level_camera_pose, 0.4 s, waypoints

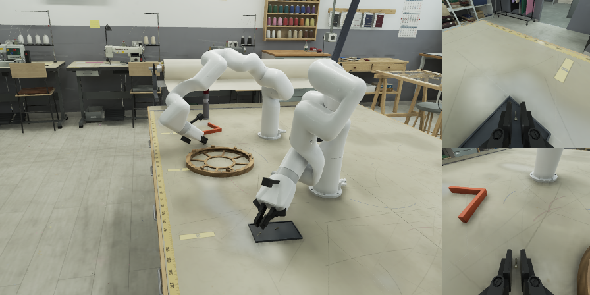R -83 612 1726, 59 58 56, 68 0 -73, 12. L 139 595 951, -51 58 -64, -78 0 63, 12. Camera 645, 1 35 93, 100 -2 0
R479653682559558556568500427012 L535649488449558436422500563012

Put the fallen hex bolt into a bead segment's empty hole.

R479654681559558556569500428012
